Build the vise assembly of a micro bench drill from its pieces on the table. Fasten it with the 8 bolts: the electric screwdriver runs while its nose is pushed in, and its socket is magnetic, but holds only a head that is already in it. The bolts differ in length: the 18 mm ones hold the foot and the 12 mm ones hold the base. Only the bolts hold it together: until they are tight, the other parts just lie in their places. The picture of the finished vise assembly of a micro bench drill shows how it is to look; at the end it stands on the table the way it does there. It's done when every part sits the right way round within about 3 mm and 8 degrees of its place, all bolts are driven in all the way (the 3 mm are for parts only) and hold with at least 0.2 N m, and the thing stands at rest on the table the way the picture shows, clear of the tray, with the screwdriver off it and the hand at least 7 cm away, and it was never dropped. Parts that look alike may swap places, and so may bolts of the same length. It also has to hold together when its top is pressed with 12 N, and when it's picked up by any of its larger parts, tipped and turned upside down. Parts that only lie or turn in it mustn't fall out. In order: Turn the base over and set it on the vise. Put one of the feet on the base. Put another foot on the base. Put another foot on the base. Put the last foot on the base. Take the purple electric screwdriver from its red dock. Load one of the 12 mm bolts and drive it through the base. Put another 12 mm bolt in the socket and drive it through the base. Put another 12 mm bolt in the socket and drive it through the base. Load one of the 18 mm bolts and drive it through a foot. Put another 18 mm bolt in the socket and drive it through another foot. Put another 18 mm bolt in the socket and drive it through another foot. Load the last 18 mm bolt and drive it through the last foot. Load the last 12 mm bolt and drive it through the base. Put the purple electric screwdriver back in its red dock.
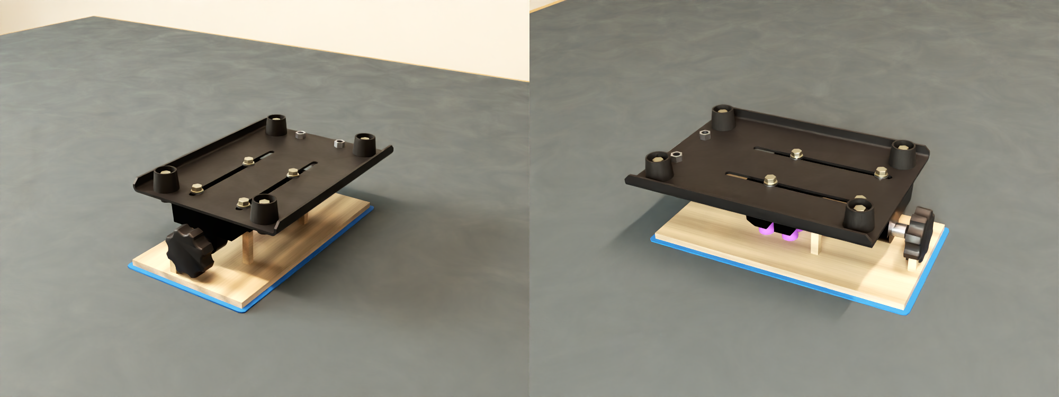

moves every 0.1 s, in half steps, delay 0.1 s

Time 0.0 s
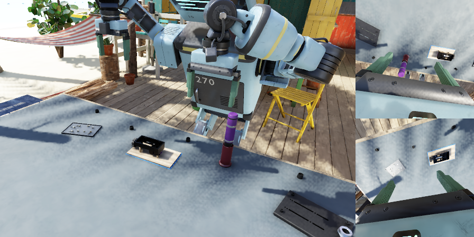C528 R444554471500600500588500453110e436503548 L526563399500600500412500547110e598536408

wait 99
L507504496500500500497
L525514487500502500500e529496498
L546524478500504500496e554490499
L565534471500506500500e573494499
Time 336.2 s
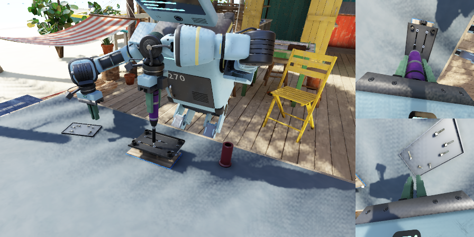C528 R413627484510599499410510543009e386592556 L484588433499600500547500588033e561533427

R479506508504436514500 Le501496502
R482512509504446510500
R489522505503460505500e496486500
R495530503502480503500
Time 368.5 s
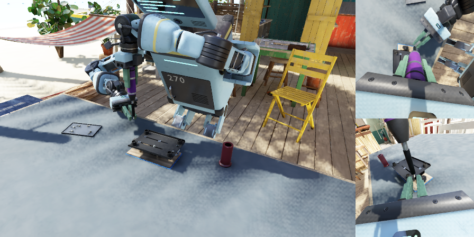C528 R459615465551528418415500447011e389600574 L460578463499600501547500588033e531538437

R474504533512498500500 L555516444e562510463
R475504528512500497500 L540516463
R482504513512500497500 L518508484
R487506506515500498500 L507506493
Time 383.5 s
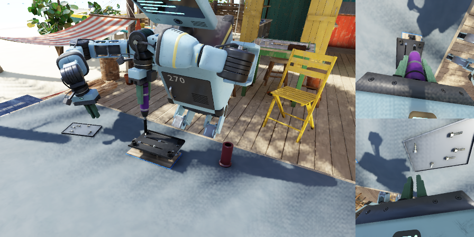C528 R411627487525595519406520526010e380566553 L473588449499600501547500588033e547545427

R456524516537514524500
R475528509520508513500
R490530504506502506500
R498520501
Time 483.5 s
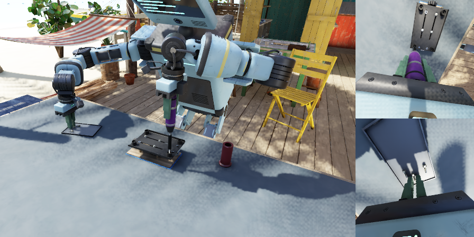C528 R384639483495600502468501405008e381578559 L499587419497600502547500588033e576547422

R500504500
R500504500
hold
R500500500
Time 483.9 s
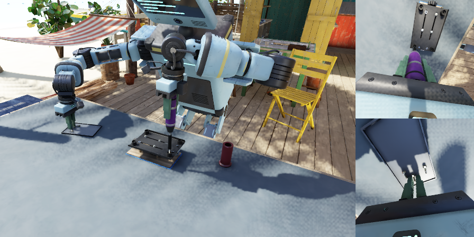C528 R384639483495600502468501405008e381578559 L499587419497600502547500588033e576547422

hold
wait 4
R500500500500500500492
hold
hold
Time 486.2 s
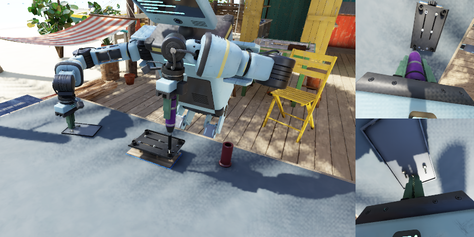C528 R384639483495600502468501405002e381578558 L499587419497600502547500588033e576547422

L500506500
L500506500
L500504500
L500504500
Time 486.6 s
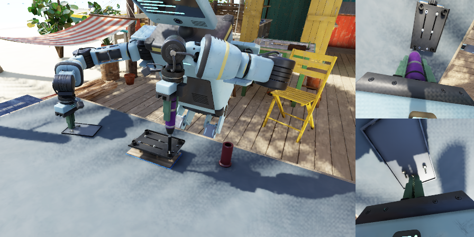C528 R384639483495600502468501405002e381578558 L499588419497600502547500588033e576548422

L500504500
L500504500
L500504500
L498504501
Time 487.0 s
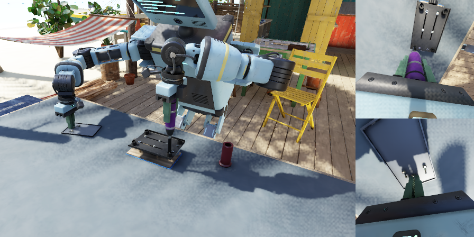C528 R384639483495600502468501405002e381578558 L499590419497600502547499588033e576549422

L498504501
L500504500
L500506500
L500498500
hold
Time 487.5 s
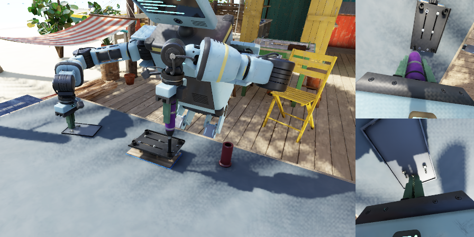C528 R384639483495600502468500405002e381578558 L499591419497600502547500588033e576549422

hold
hold
hold
hold
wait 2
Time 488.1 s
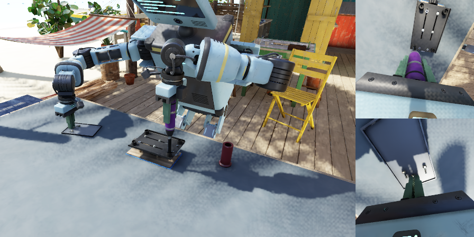C528 R384639483495600502468501405002e381578558 L498590419497600502547499588033e576549422

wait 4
L500502500
L500508500
L500512500
L500512500
hold
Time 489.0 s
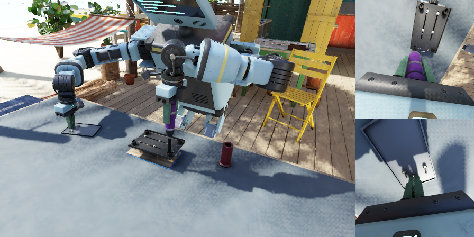C528 R384639483495600502468500405002e381578558 L499591419497600502547500588033e576550422

L500510500
hold
L500512500
hold
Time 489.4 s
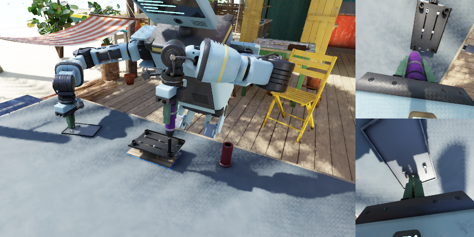C528 R384639483495600502468500405002e381578558 L499591419497600502547500588033e576550422

hold
hold
L500512500
hold
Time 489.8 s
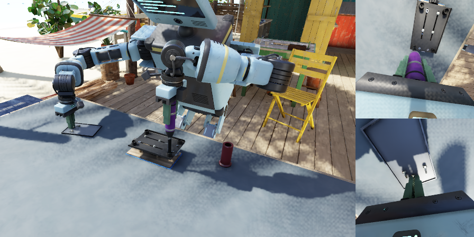C528 R384639483495600502468500405002e381578558 L499592419497600502547500588033e576550422

hold
hold
L500512500
hold
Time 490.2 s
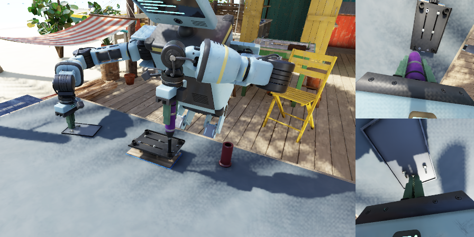C528 R384639483495600502468500405002e381578558 L499592419497600502547500588033e576550422

hold
hold
L500512500
hold
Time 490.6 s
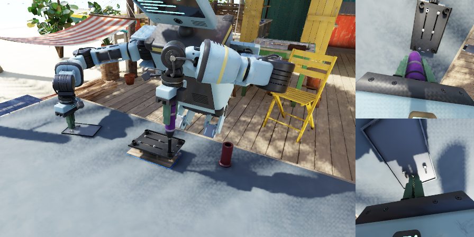C528 R384639483495600502468500405002e381578558 L499592419497600502547500588033e576550422

hold
L499512498
hold
L500512500
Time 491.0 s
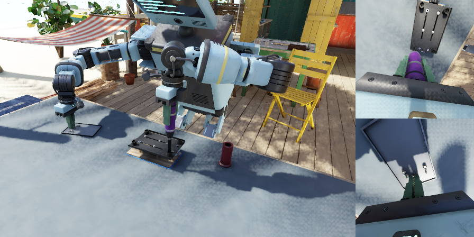C528 R384639483495600502468500405002e381578558 L499592419497600502547500588033e576550422

hold
L500512500
hold
hold
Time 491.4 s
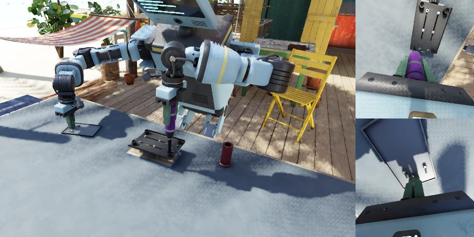C528 R384639483495600502468500405002e381578558 L499592419497600502547500588033e576550422

hold
L500512500
hold
hold
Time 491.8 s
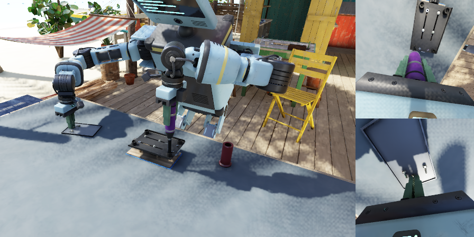C528 R384639483495600502468500405002e381578558 L499593419497600502547500588033e576551422

L500512500
hold
hold
L499512498
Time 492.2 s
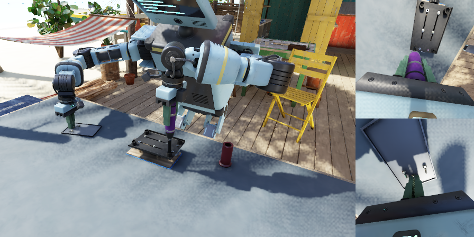C528 R384639483495600502468500405002e381578558 L499593420497600502547500588033e576551422

hold
L500512500
hold
hold
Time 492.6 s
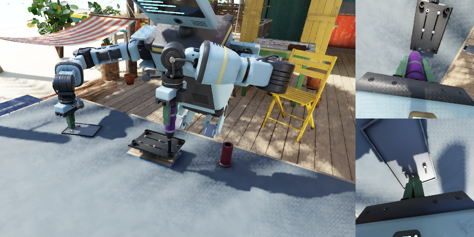C528 R384639483495600502468500405002e381578558 L499593419497600502547500588033e576551422

hold
hold
hold
hold
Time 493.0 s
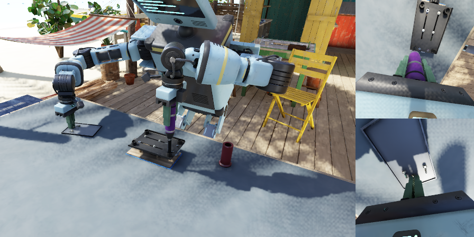C528 R384639483495600502468500405002e381578558 L499593419497600502547500588033e576551422

hold
Le445684499
hold
hold
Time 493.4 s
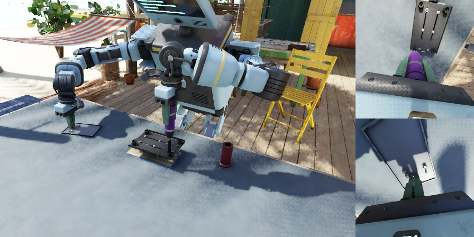C528 R384639483495600502468500405002e381578558 L498593420499600499550501587033e574556421

hold
hold
hold
hold
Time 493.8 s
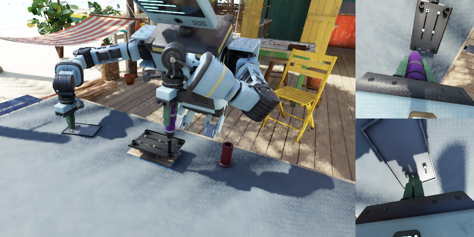C528 R384639483495600502468500405002e381578558 L499593419496600502547500588033e569573421

hold
hold
hold
hold
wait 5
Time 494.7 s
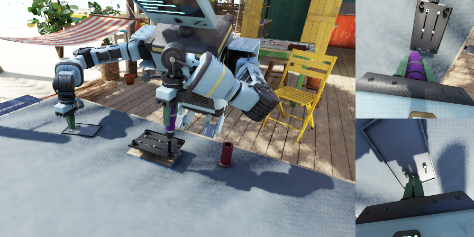C528 R384639483495600502468500405002e381578558 L499593420497600502547500588033e569573421

hold
hold
hold
hold
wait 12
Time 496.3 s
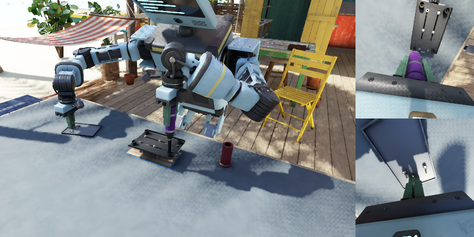C528 R384639483495600502468500405002e381578558 L499593420497600502547500588033e569573421

hold
hold
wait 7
R500490500 L498498501
R500470500 L498472501e501468497
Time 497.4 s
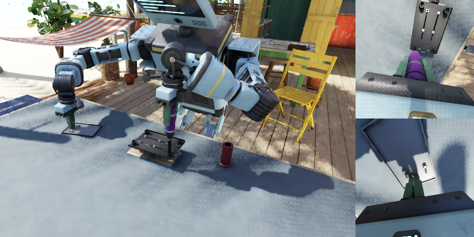C528 R384639483495600502468501405002e381578558 L499593419497600502547500588033e569573421

R517456494495502492500 L494450509e498442497
R552456489488504477500 L482436523e489430497
R581464482481504462500 L466446540e475430502
R597476477477504453500e500504519 L453468553e467438507
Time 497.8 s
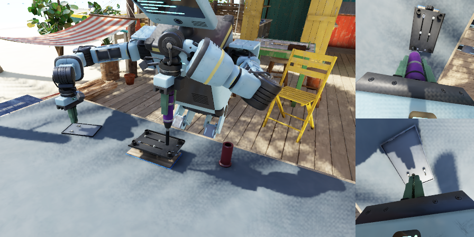C528 R392631481506600496466498406002e381576560 L496583423497600502547499588033e568563421

R603480473475506449500 L446482560e463442512
R605482472474506448500e503512519 L445490563e459444514
R606482473476506447500 L445492563e457444518
R607482475476506447500 L445492563e449458520
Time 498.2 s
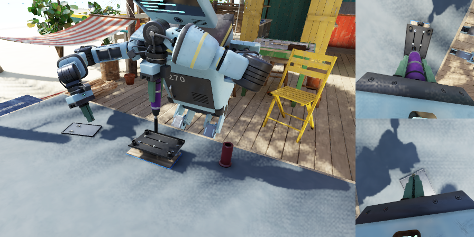C528 R414626476542588478461495408002e381577564 L484580436497600502547499588033e559549423

R603472473474506448500 L445484563
R604478477479504447500 L446492565
R598476476479504447500 L445488563
R595476478478504450500 L447488562
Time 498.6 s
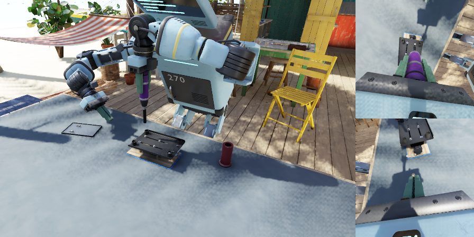C528 R437621470570561463456496410002e382584566 L472577450497600502547499588033e547543428

R587478481480504453500 L451490557e445482532
R572480483484502460500 L458490550
R555484486488502470500 L466492540
R543488489491502478500 L474492530
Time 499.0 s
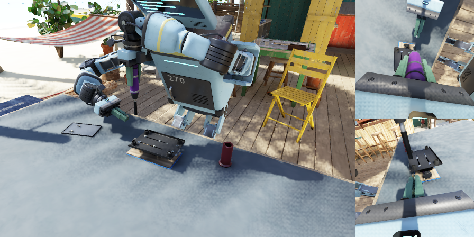C528 R454616466584530455453499412002e386595565 L462575462497600502547499588033e535540435

R529494494493500485500 L483496518
R513496499496500493500 L493496507
hold
hold
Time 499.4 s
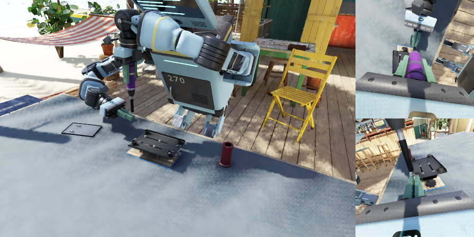C528 R459615465586520454453500412002e388601564 L459575466497600502547499588033e530539438

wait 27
L500500500
L500506500
L500510500
L499510498
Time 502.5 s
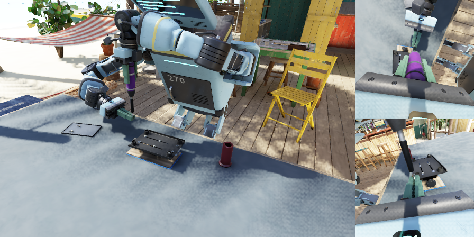C528 R459615465586520454453500412002e388601564 L459575465497600502547500588033e530539437

L500510500
L500508500
L500506500
L500504500
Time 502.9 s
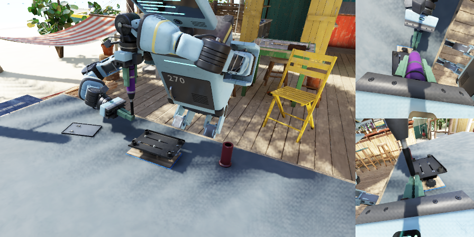C528 R459615465586521454453500412002e388601564 L459578465497600502547500588033e530541437

L500506500
L500508500
R500496500499500498500 L500508500
L503510501
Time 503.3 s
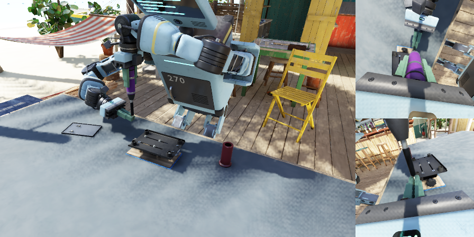C528 R459615465586521454453500412002e388600564 L458579465497600502547499588033e530541437

L503510501
hold
hold
hold
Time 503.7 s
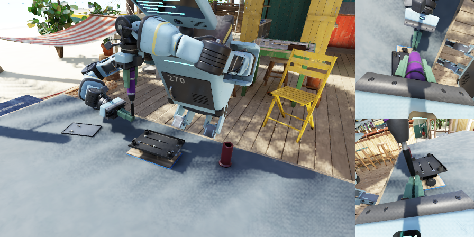C528 R459615465586521454453500412002e388600564 L459580465497600502547500588033e530542437

hold
L500504500
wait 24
R500498500499500498514
R500498500499500498509 L498502501
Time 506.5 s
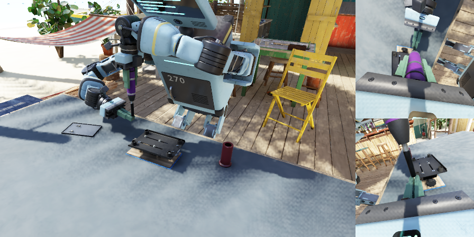C528 R459615465586521454453500412002e388601564 L459580465497600502547500588033e530542436

L498500501
L498498501
L500498500
hold
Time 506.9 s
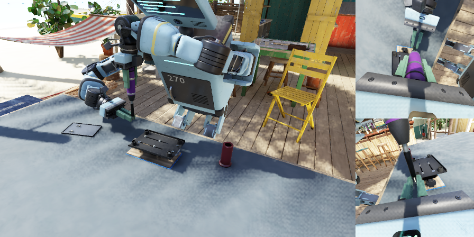C528 R459615465586520454453500412011e388601564 L459580465497600502547499588033e530542437

L500498500
hold
L511496495
L531492485e532494483
R489502505501500502500 L556490472
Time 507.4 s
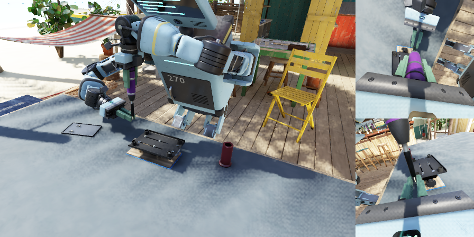C528 R459615465586520454453500412011e388601564 L459579465497600502547500588033e531542436

R469504515503500505500 L575492462
R444512523507498519500 L586496456
R420520527516498540500 L589498454e589506465
R404526527521498555500 L589500454
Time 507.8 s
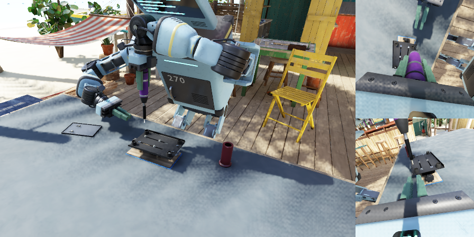C528 R452616468585527455453499412011e387597567 L474578457496600502547500588033e546543428

R398526529525496562500 L589498454e600486482
R393528529528496563500 L588498456
R389526530528496563500e489454490 L584496457e595500492
R388524533529494565504 L574504463
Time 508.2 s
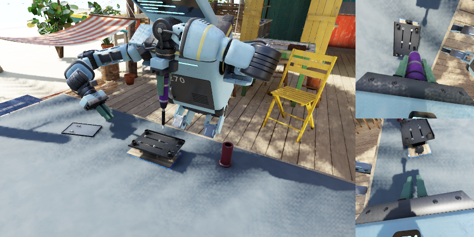C528 R430622474565568465457495410011e382583570 L494578447496600502547500588033e567542424

R385520532529492565500 L561512469
R390518532529492562500 L539520480
R394516531528492560497 L518526491
R408518527526494552500 L504522500
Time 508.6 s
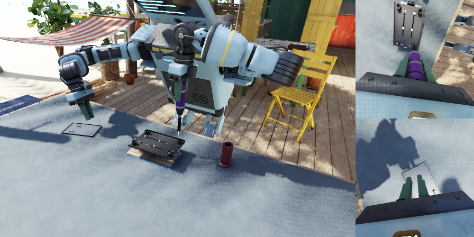C528 R406626481526595485464495407015e381577566 L507581440497600502547500588033e582546423

R428524521521494541500 L500510500
R453530515514496526500
R481532507507498512500
R497526502
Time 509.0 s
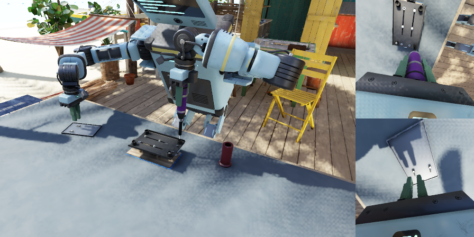C528 R389631486497600500468499405012e381577562 L508585440497600502547500588033e583548423

R500514500
hold
hold
hold
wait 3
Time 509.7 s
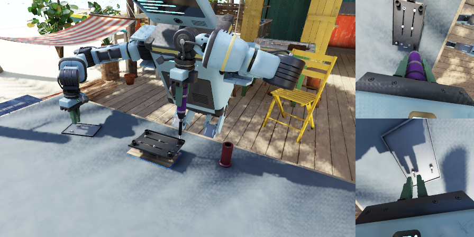C528 R389634486495600502468500405012e381578562 L508585440497600502547500588033e583548423

hold
hold
hold
hold
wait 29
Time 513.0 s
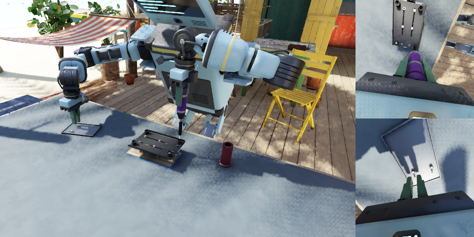C528 R389634486495600502468500405012e381578562 L508585440497600502547500588033e583548423

hold
hold
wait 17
R500502500500496500500 L500500500
R500506500501492502500 L500502500
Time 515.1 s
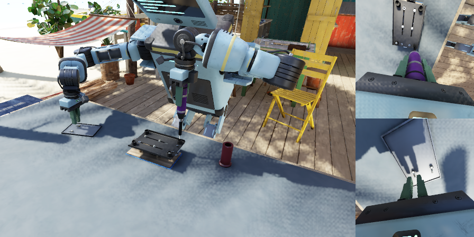C528 R389634486495600502468500405012e381578562 L508585440497600502547500588033e583548423

R500510500 L502504499
R500510500 L502506499
R500508500e498496501 L500504500
R502508499 L500502500e501496502
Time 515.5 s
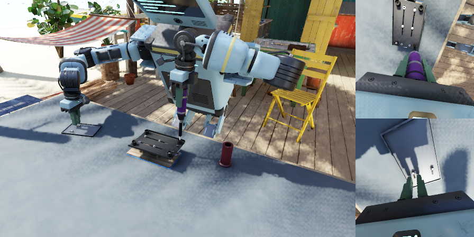C528 R389636486494600502471500404012e381579562 L508586440497600502547500588033e583548422

R502508499 L500500500
R500508500 L500500500
R500506500
R500506500500498500500
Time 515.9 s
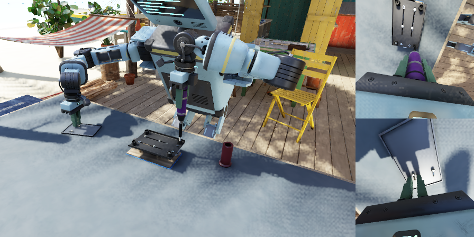C528 R389638486494600502471500404012e381579561 L508587440497600502547500588033e583548423

R500504500
R498504501
hold
R500504500
